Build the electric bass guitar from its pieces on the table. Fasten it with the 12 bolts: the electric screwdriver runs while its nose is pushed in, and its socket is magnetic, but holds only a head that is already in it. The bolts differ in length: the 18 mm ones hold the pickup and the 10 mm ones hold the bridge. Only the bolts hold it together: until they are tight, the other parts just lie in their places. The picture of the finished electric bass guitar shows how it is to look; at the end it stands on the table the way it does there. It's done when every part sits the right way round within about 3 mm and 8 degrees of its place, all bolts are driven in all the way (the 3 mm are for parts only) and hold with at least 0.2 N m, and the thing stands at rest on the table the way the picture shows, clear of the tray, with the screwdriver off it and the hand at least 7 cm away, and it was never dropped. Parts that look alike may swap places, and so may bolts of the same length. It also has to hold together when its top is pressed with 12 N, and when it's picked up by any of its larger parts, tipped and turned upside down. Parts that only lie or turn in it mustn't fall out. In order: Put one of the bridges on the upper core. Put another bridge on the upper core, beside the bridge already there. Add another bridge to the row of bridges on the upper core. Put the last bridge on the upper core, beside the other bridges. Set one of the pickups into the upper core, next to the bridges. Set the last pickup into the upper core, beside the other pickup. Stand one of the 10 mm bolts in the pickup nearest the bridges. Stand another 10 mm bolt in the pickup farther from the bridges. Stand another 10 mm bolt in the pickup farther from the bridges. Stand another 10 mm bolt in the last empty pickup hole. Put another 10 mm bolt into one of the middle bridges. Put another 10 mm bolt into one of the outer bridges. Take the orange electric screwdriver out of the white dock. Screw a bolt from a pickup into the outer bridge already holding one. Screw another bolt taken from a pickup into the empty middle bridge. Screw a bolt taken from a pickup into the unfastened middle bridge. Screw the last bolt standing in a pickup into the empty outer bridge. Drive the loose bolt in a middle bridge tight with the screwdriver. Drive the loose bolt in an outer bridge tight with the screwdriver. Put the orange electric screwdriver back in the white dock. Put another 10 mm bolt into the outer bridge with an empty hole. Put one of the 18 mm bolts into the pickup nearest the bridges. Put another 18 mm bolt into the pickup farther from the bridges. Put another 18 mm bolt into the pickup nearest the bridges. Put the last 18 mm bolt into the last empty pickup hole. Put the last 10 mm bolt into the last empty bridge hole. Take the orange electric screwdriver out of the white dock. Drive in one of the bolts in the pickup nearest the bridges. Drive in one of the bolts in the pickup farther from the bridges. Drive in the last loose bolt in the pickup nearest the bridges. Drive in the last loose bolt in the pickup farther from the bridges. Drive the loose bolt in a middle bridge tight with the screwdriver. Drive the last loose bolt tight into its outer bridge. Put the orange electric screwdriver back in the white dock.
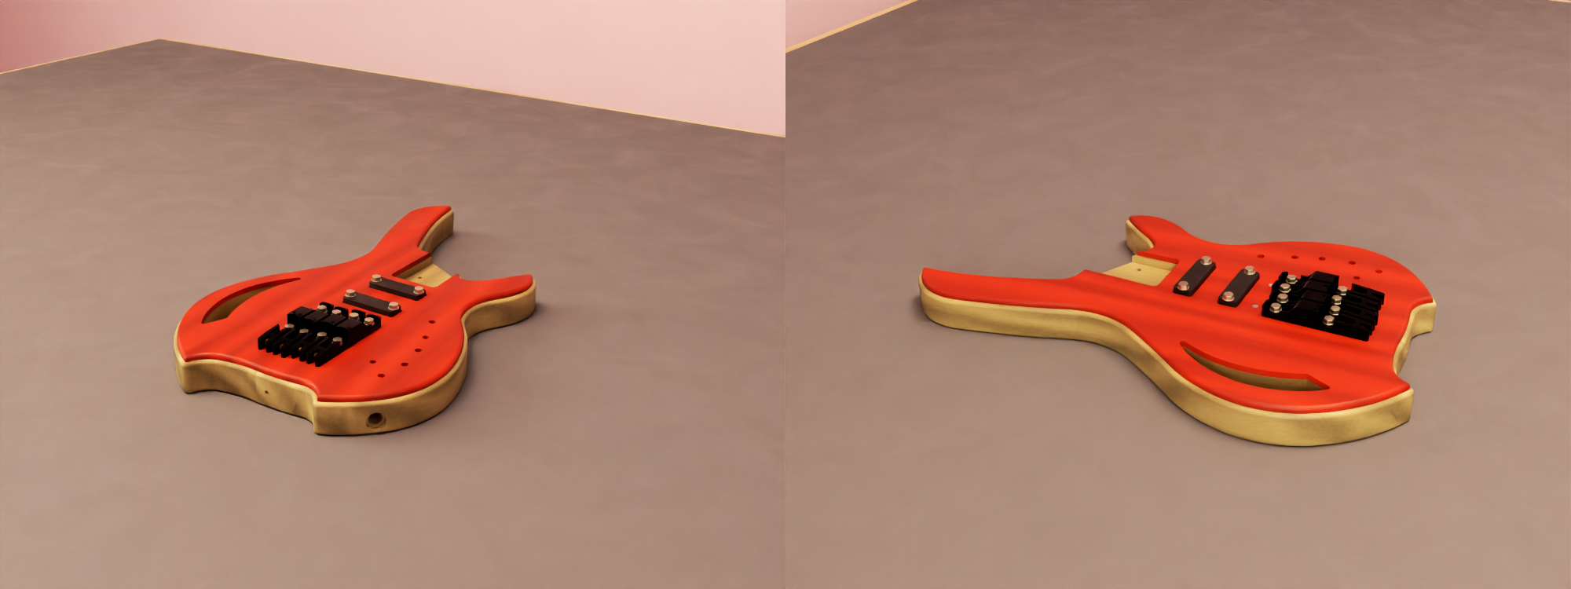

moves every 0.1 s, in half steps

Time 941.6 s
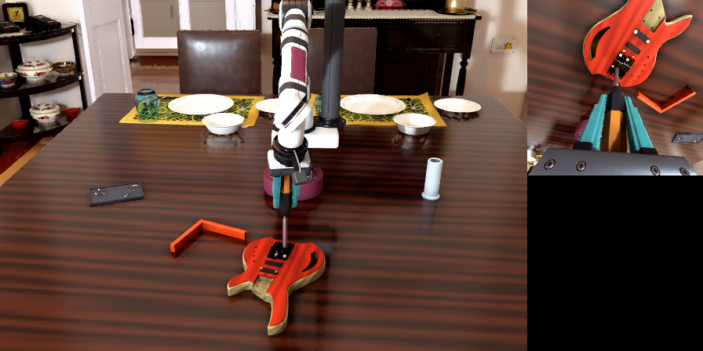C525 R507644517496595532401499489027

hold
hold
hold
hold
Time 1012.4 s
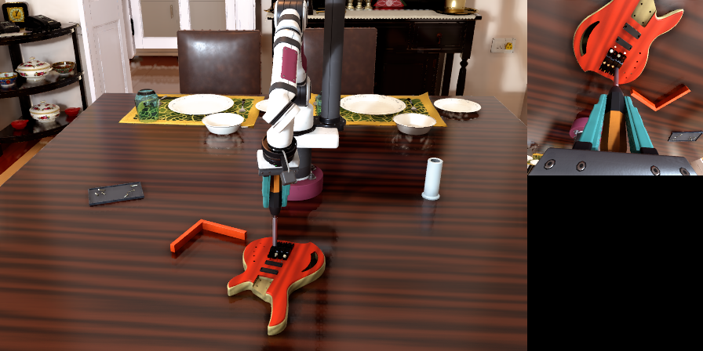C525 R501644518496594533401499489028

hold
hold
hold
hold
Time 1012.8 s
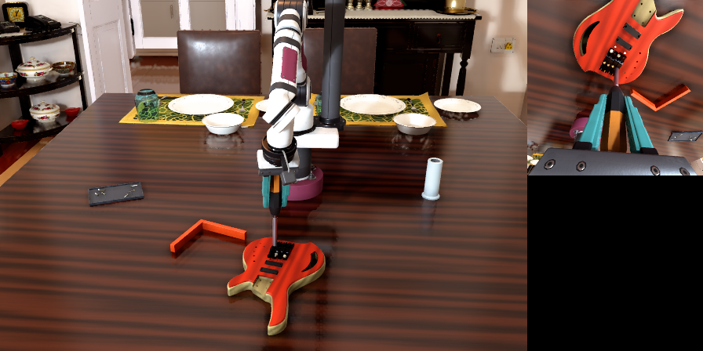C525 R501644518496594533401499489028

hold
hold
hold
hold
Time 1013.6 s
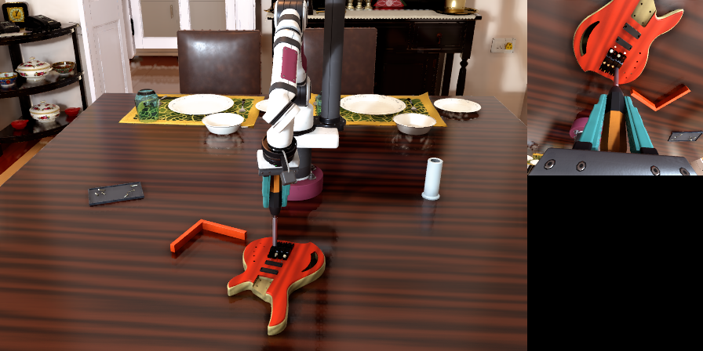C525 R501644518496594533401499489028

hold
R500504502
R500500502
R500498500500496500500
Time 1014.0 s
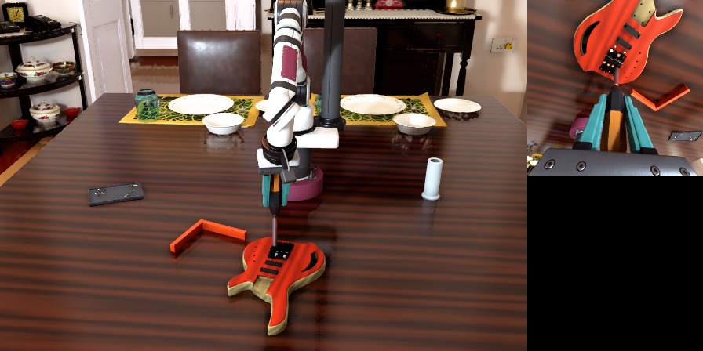C525 R501643518496594532401499489028

R500498500500494500500
R500496500
R500494500500498500500
R500490500
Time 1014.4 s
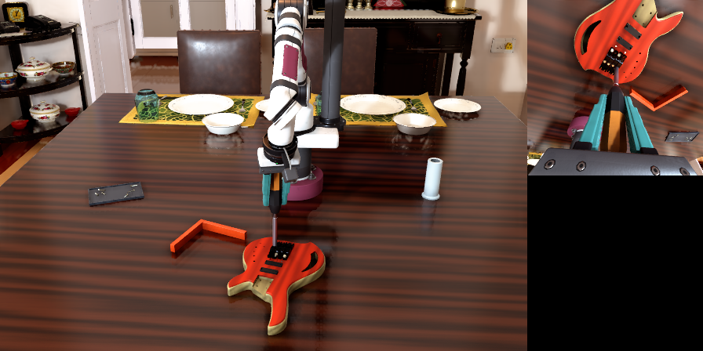C525 R501642518495594532401499486028

R500486500
R500484500500502500500
R500484500500504500500
R500486500500504500500
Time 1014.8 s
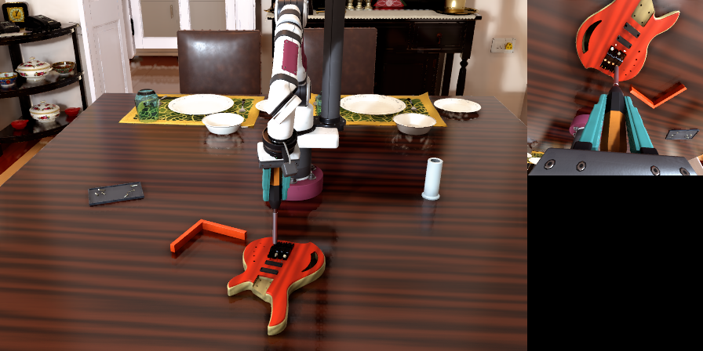C525 R501640518495594532401499487028

R500490500500504500500
hold
hold
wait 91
R500498498
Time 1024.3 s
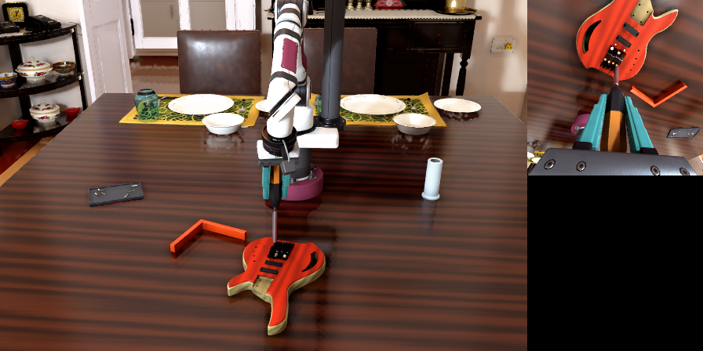C525 R501639518496595532401499489028

R501496492
R502496484
R502498471
R503500465
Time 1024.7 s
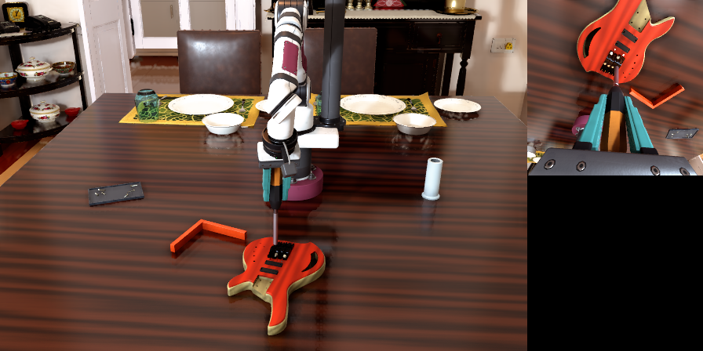C525 R501638514496594533401499489028

R503504465
R502506473
R502508486
R499508494
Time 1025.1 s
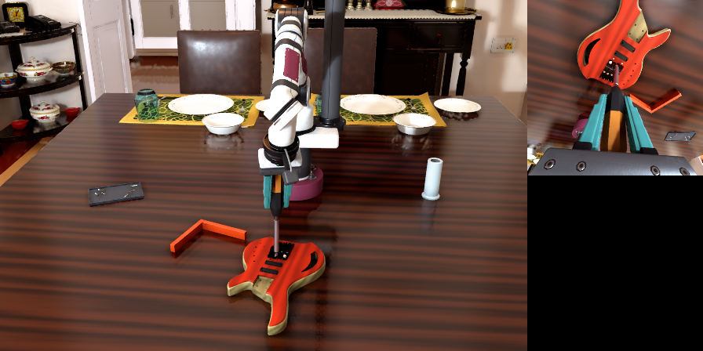C525 R502640509496594533401499489028

R500508498
R500508500
R500506502
R500506502
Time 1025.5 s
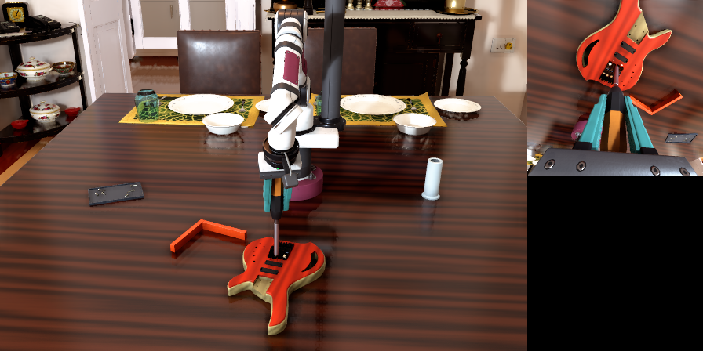C525 R502641509496595532401499489028

R500506502
R500510502
hold
hold
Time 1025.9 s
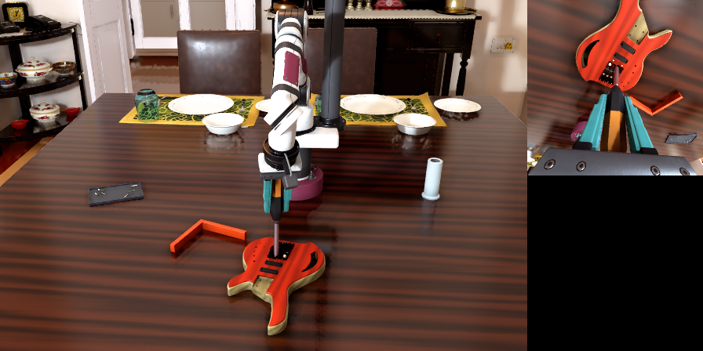C525 R502642509496595532401499489028

hold
R498506500
hold
R496506503
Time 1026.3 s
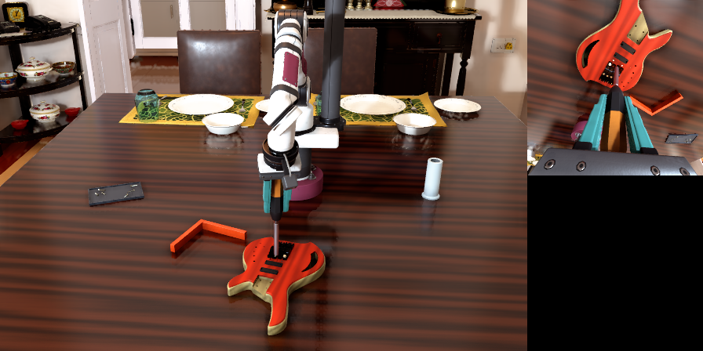C525 R502642509496594532401500489028

hold
R497504505
hold
hold
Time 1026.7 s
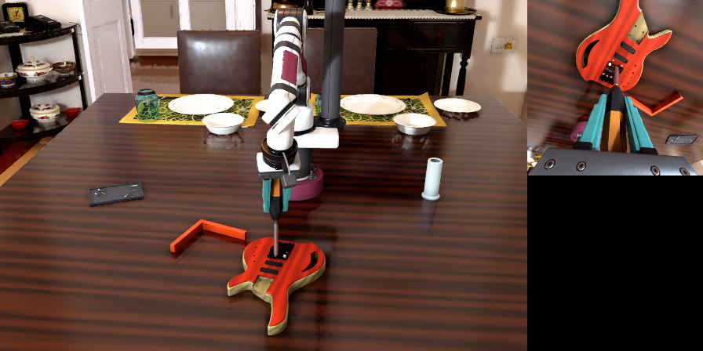C525 R501642509496595531401500489028

R498502502
R498498500
R498498500
hold
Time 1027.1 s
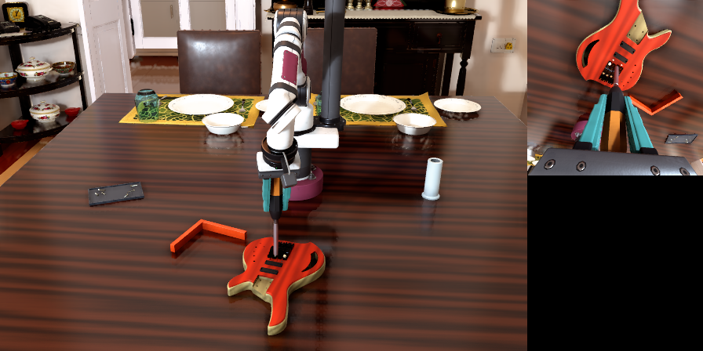C525 R501641509496595532401500489028

hold
hold
hold
hold
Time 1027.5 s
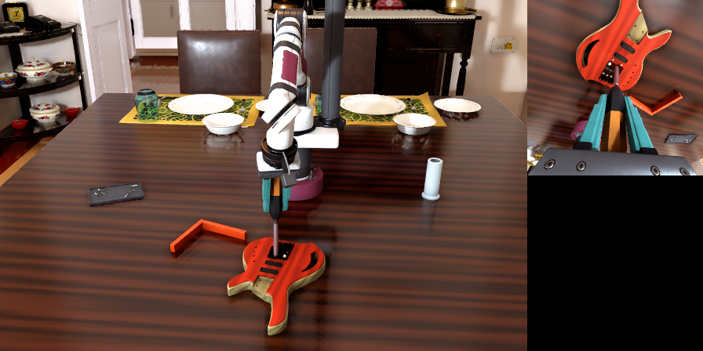C525 R501641509496595532401500489028

hold
hold
hold
hold
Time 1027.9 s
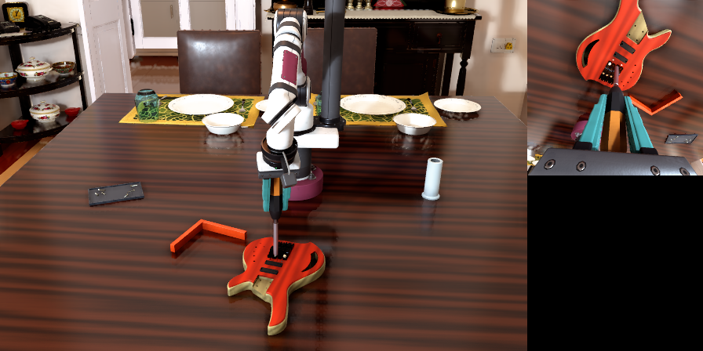C525 R501641509496595532401500489028

hold
hold
hold
hold
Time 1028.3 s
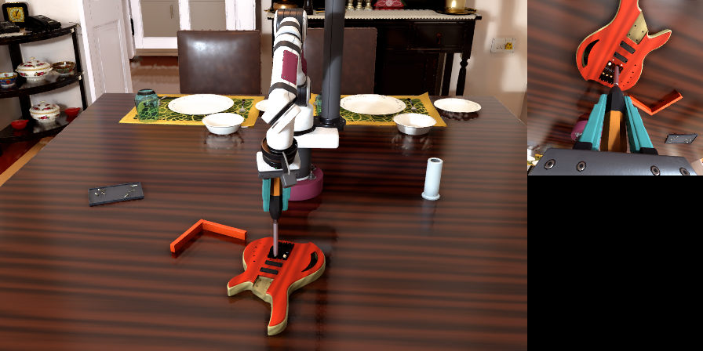C525 R501641509496595532401500489028

hold
hold
hold
hold
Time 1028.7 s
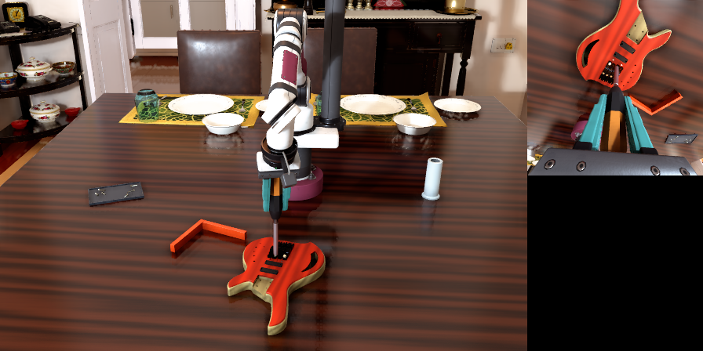C525 R501641509496595532401500489028

hold
hold
hold
hold
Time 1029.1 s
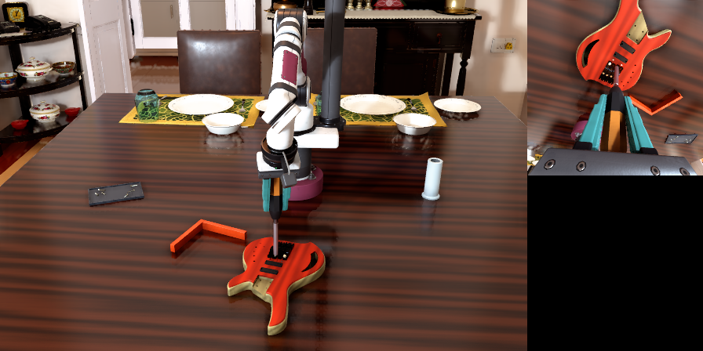C525 R501641509496595532401500489028

hold
hold
hold
hold
